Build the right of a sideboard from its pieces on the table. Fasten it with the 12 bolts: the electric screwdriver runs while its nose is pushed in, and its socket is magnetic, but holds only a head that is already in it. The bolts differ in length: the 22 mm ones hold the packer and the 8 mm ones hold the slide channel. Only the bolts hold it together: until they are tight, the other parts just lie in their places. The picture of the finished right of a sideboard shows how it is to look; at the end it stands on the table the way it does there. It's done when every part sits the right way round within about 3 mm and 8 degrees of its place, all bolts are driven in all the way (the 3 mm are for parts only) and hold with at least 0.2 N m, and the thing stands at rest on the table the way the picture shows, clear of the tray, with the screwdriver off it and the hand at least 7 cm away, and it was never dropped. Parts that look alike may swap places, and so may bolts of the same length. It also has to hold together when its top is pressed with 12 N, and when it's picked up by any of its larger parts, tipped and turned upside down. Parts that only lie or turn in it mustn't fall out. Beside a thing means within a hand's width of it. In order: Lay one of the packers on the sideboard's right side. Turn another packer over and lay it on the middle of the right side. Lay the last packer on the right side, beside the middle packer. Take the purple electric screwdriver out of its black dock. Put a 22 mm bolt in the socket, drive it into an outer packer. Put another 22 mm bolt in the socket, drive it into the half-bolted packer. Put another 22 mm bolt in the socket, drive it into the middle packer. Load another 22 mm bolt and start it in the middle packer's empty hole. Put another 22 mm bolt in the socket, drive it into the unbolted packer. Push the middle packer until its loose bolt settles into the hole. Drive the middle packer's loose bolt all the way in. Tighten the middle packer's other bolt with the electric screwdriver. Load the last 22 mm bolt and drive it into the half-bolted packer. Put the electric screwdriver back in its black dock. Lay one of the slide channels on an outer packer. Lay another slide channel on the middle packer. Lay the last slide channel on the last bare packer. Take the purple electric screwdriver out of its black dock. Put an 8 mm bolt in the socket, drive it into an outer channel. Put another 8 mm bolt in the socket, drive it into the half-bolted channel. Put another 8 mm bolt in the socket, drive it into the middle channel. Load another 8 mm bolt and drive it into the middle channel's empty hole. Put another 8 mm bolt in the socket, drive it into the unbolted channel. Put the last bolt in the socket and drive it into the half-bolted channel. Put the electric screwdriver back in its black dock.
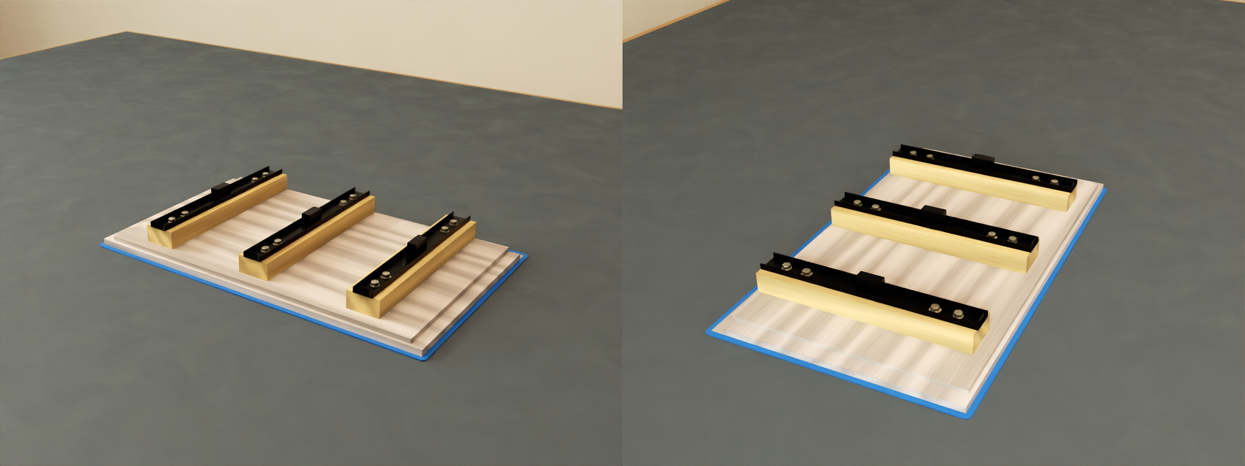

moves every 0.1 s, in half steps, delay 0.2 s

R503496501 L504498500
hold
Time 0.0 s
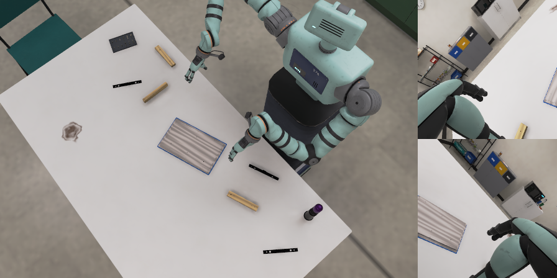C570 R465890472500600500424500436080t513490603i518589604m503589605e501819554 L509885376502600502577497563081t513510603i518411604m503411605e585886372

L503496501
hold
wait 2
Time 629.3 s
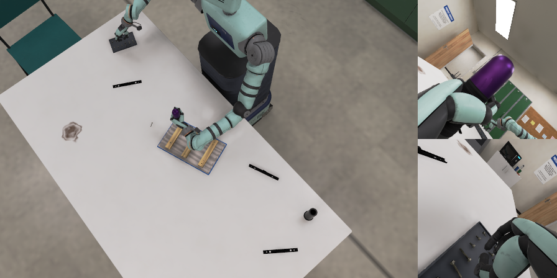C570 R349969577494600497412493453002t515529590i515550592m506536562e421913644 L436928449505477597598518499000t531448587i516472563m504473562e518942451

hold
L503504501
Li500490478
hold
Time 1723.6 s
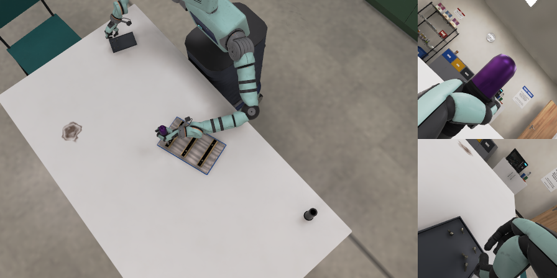C570 R334969582494600497418494444001t515529590i515549592m506537562e383883650 L411931420411485544543513590000t531448587i516471566m504474563e528937447

hold
hold
hold
Lm500489483
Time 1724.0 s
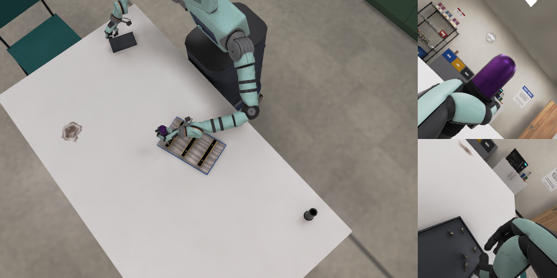C570 R334969582494600497418494444001t515529590i515549592m506537562e383883650 L411931420411485544543513590000t530448587i516471566m504474563e528937447

hold
hold
hold
hold
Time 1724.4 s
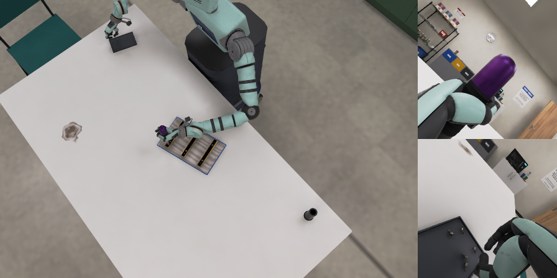C570 R334969582494600497418494444001t515529590i515549592m506537562e383883650 L411931420411485544543513590000t530448587i516471566m504474563e528937447

Lt498489493m501489483
Li501492476
hold
hold
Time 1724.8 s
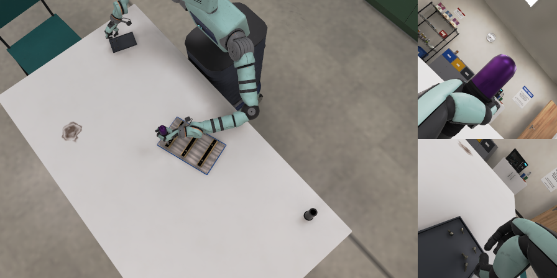C570 R334969582494600497418494444001t515529590i515549592m506537562e383883650 L411931420411485544543513590000t530448587i516471566m505474563e528937447

hold
hold
hold
Lm500489483
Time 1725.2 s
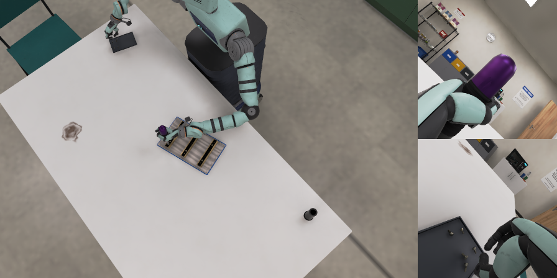C570 R334969582494600497418494444001t515529590i515549592m506537562e383883650 L411931420411486544543513590000t530448587i516471566m505474563e528937447

hold
hold
hold
hold
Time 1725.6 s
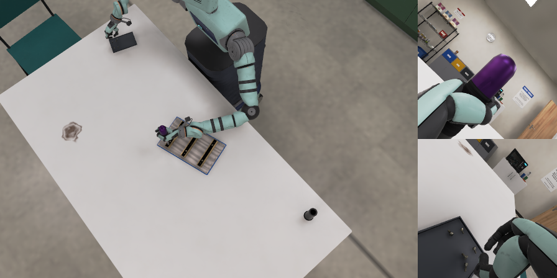C570 R334969582494600497418494444001t515529590i515549592m506537562e383883650 L411931420411485544543513590000t530448587i516471566m505474563e528937447

Lm499489483
hold
hold
hold
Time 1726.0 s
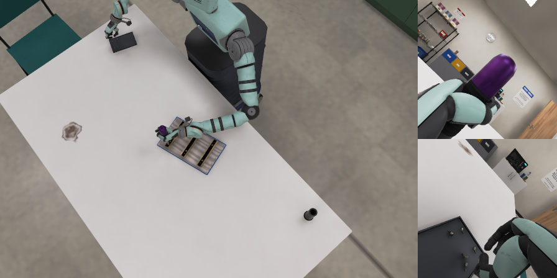C570 R334969582494600497418494444001t515529590i515549592m506537562e383883650 L411931420411485544543513590000t530448587i516471566m504474563e528937447

hold
hold
hold
Li500492476m500489483
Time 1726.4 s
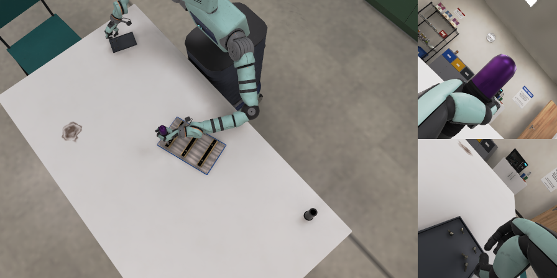C570 R334969582494600497418494444001t515529590i515549592m506537562e383883650 L411931420411485544543513590000t530448587i516471566m504474563e528937447

hold
hold
hold
hold
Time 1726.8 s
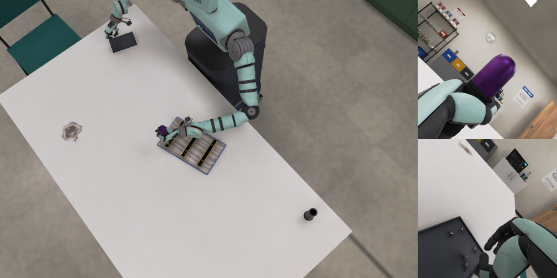C570 R334969582494600497418494444001t515529590i515549592m506537562e383883650 L411931420411485544543513590000t530448587i516471566m504474563e528937447

hold
Lt499489493m501489483
hold
hold
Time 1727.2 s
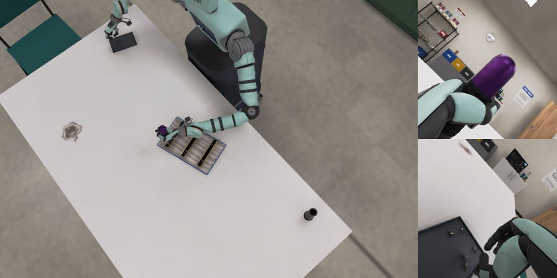C570 R334969582494600497418494444001t515529590i515549592m506537562e383883650 L411931420411485544543513590000t530448587i516471566m505474563e528937447

Lt498489493
hold
Li501492476
Lm500489483
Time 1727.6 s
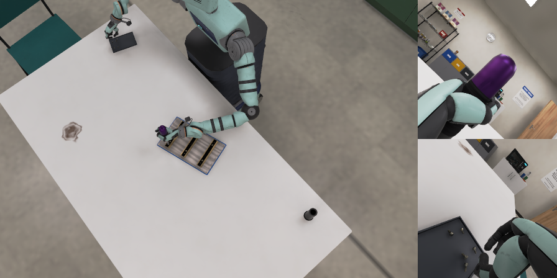C570 R334969582494600497418494444001t515529590i515549592m506537562e383883650 L411931420411485544543513590000t531448587i516471566m505474563e528937447

hold
hold
hold
hold
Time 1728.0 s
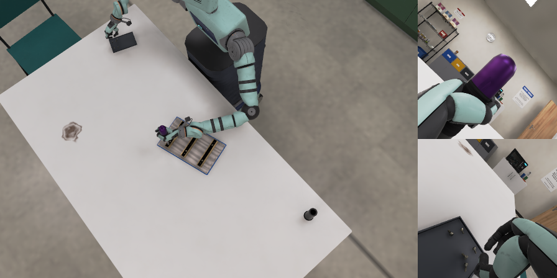C570 R334969582494600497418494444001t515529590i515549592m506537562e383883650 L411931420411486544543513590000t531448587i517471566m505474563e528937447

Lm499489483
hold
hold
hold
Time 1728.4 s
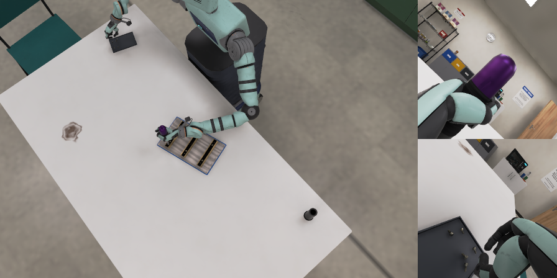C570 R334969582494600497418494444001t515529590i515549592m506537562e383883650 L411931420411485544543513590000t531448587i517471566m504474563e528937447

Lt497489493
Li500492476
hold
Lm500489483
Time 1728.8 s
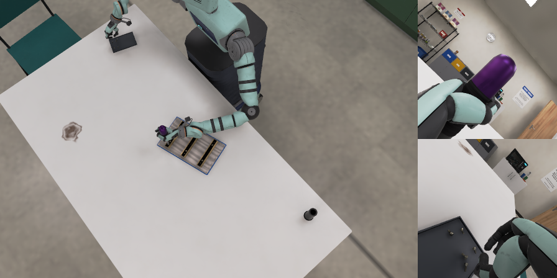C570 R334969582494600497418494444001t515529590i515549592m506537562e383883650 L411931420411485544543513590000t530448587i516471566m504474563e528937447

hold
hold
hold
hold
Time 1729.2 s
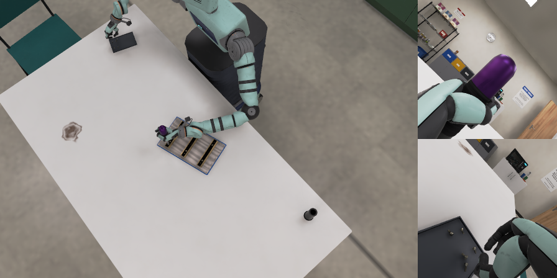C570 R334969582494600497418494444001t515529590i515549592m506537562e383883650 L411931420411485544543513590000t530448587i516471566m504474563e528937447

hold
hold
hold
Lm501489483
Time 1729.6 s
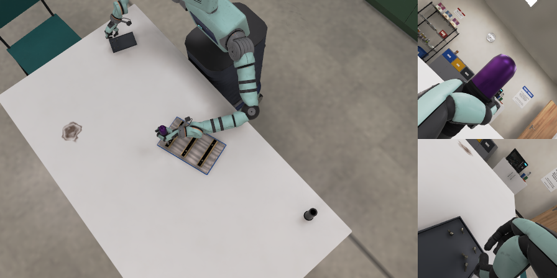C570 R334969582494600497418494444001t515529590i515549592m506537562e383883650 L411931420411485544543513590000t530448587i516471566m504474563e528937447

hold
Lt498489493i501492476
hold
hold
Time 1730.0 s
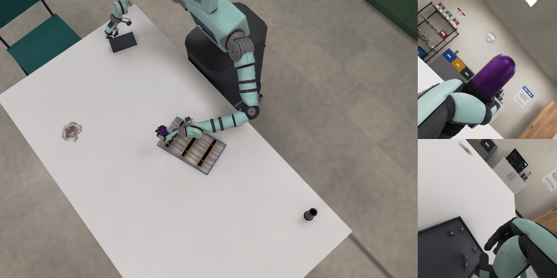C570 R334969582494600497418494444001t515529590i515549592m506537562e383883650 L411931420411485544543513590000t530448587i516471566m505474563e528937447

hold
Lm500489483
hold
hold
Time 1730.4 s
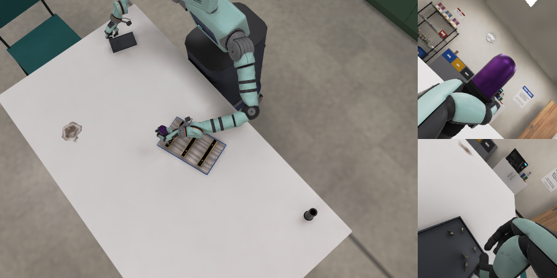C570 R334969582494600497418494444001t515529590i515549592m506537562e383883650 L411931420411486544543513590000t530448587i516471566m505474563e528937447

hold
hold
hold
Lm499489483
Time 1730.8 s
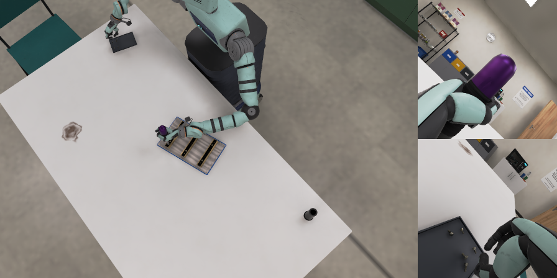C570 R334969582494600497418494444001t515529590i515549592m506537562e383883650 L411931420411485544543513590000t530448587i516471566m505474563e528937447

hold
hold
hold
hold
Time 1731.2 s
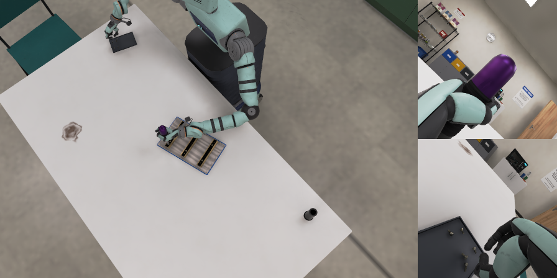C570 R334969582494600497418494444001t515529590i515549592m506537562e383883650 L411931420411485544543513590000t530448587i516471566m504474563e528937447

hold
Li500492476m500489483
hold
hold
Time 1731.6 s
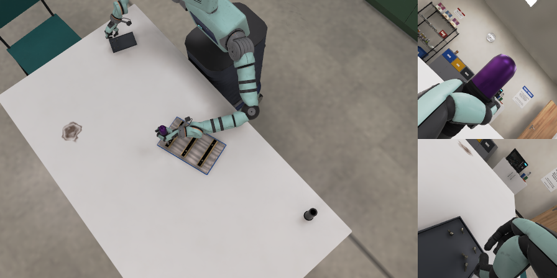C570 R334969582494600497418494444001t515529590i515549592m506537562e383883650 L411931420411485544543513590000t530448587i516471566m504474563e528937447

hold
hold
hold
hold
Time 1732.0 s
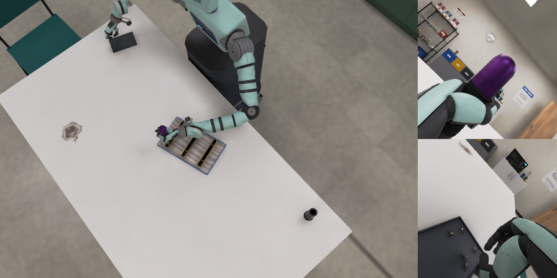C570 R334969582494600497418494444001t515529590i515549592m506537562e383883650 L411931420411485544543513590000t530448587i516471566m504474563e528937447

hold
Lm501489483
hold
hold
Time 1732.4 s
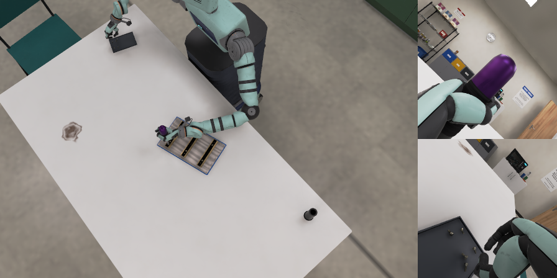C570 R334969582494600497418494444001t515529590i515549592m506537562e383883650 L411931420411485544543513590000t530448587i516471566m505474563e528937447

Li501492476
hold
Lm500489483
hold
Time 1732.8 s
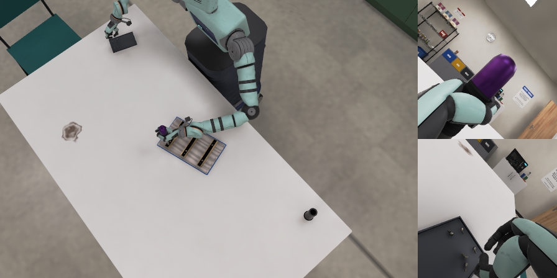C570 R334969582494600497418494444001t515529590i515549592m506537562e383883650 L411931420411485544543513590000t530448587i516471566m505474563e528937447

hold
hold
hold
hold
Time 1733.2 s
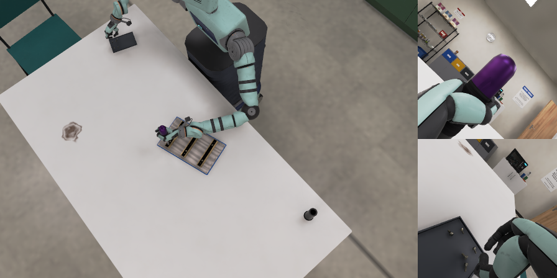C570 R334969582494600497418494444001t515529590i515549592m506537562e383883650 L411931420411485544543513590000t530448587i516471566m505474563e528937447

hold
Lt499489493
Lm499489483
hold
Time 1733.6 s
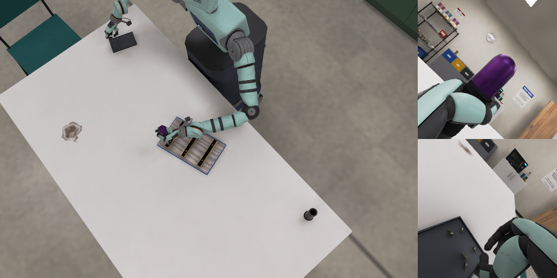C570 R334969582494600497418494444001t515529590i515549592m506537562e383883650 L411931420411485544543513590000t530448587i516471566m505474563e528937447

hold
Lt498489493i500492476
hold
hold
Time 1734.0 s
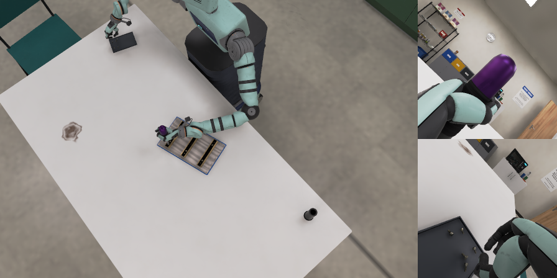C570 R334969582494600497418494444001t515529590i515549592m506537562e383883650 L411931420411485544543513590000t531448587i516471566m504474563e528937447

Lm500489483
hold
Lt497489493
hold
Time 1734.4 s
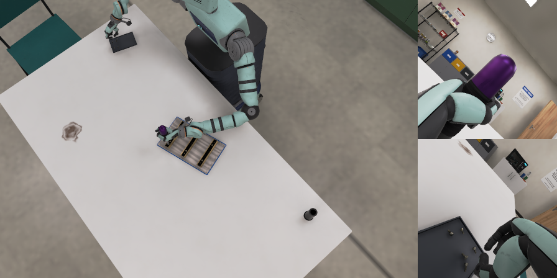C570 R334969582494600497418494444001t515529590i515549592m506537562e383883650 L411931420412485544543513590000t531448587i516471566m504474563e528937447

hold
hold
hold
hold
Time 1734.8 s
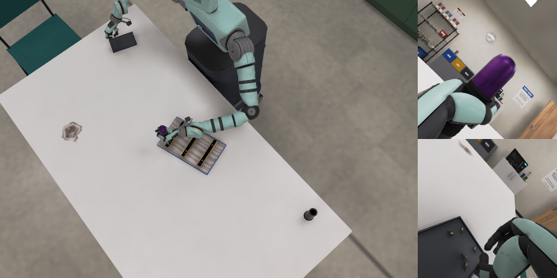C570 R334969582494600497418494444001t515529590i515549592m506537562e383883650 L411931420411485544543513590000t530448587i516471566m504474563e528937447

hold
hold
hold
Lm501489483
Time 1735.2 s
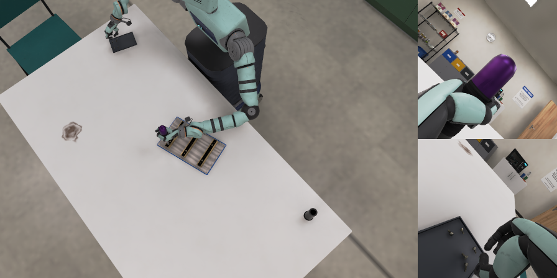C570 R334969582494600497418494444001t515529590i515549592m506537562e383883650 L411931420411485544543513590000t530448587i516471566m504474563e528937447

Li501492476
hold
hold
Lm500489483
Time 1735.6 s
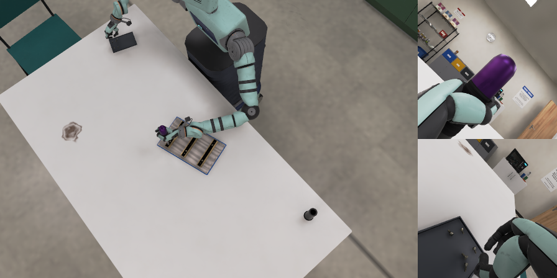C570 R334969582494600497418494444001t515529590i515549592m506537562e383883650 L411931420411485544543513590000t530448587i516471566m505474563e528937447

hold
hold
hold
hold
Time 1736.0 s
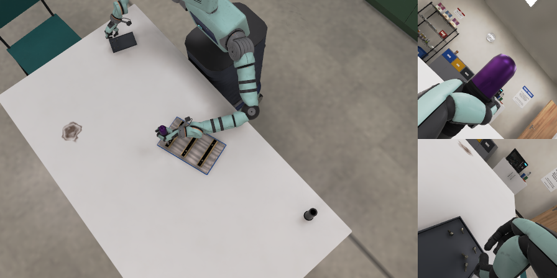C570 R334969582494600497418494444001t515529590i515549592m506537562e383883650 L411931420411486544543513590000t530448587i516471566m505474563e528937447

hold
hold
hold
hold
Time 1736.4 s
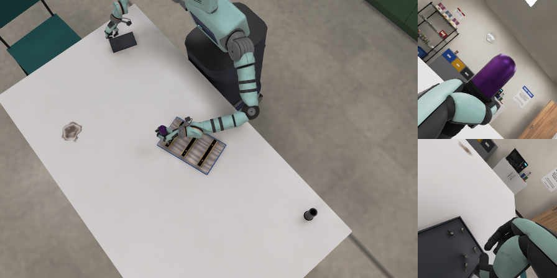C570 R334969582494600497418494444001t515529590i515549592m506537562e383883650 L411931420411485544543513590000t530448587i516471566m505474563e528937447

Lm499489483
hold
hold
Lt498489493i500492476
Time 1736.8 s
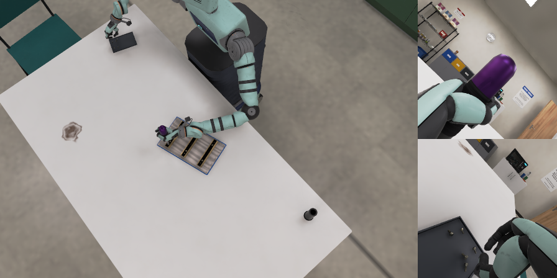C570 R334969582494600497418494444001t515529590i515549592m506537562e383883650 L411931420411485544543513590000t530448587i516471566m504474563e528937447

hold
Lm500489483
hold
hold
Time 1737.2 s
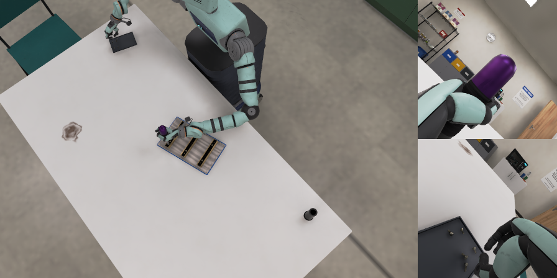C570 R334969582494600497418494444001t515529590i515549592m506537562e383883650 L411931420411485544543513590000t530448587i516471566m504474563e528937447

hold
hold
hold
hold
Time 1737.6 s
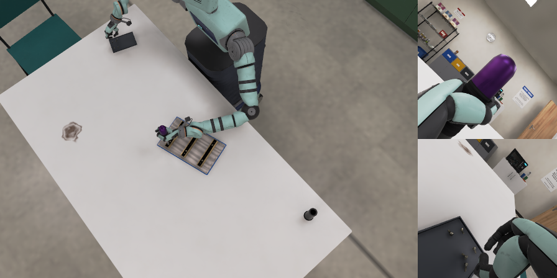C570 R334969582494600497418494444001t515529590i515549592m506537562e383883650 L411931420411485544543513590000t530448587i516471566m504474563e528937447

hold
hold
Li501492476
Lm501489483
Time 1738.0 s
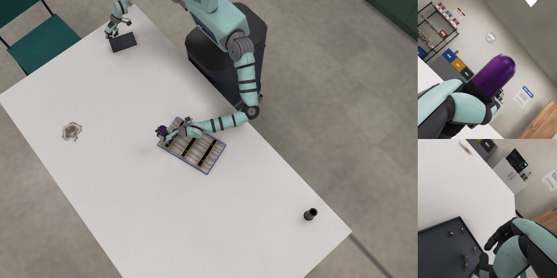C570 R334969582494600497418494444001t515529590i515549592m506537562e383883650 L411931420411485544543513590000t530448587i516471566m504474563e528937447

hold
hold
hold
hold
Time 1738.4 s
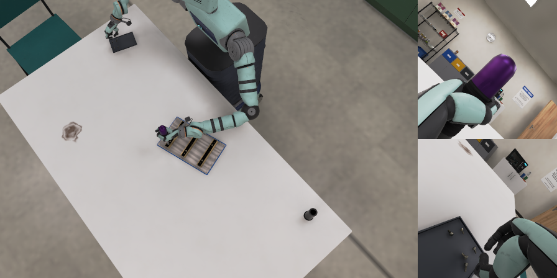C570 R334969582494600497418494444001t515529590i515549592m506537562e383883650 L411931420411485544543513590000t530448587i516471566m505474563e528937447

Lm500489483
hold
hold
hold
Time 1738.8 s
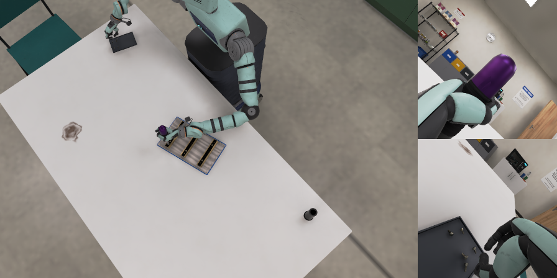C570 R334969582494600497418494444001t515529590i515549592m506537562e383883650 L411931420411486544543513590000t530448587i516471566m505474563e528937447

hold
hold
hold
Lm499489483
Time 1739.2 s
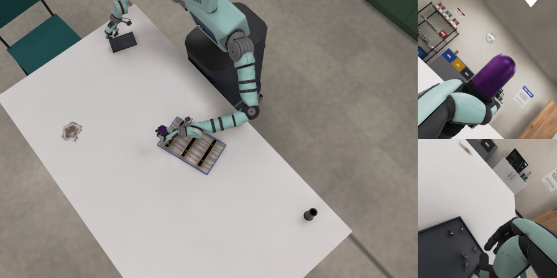C570 R334969582494600497418494444001t515529590i515549592m506537562e383883650 L411931420411485544543513590000t530448587i516471566m505474563e528937447

hold
Li500492476
hold
hold
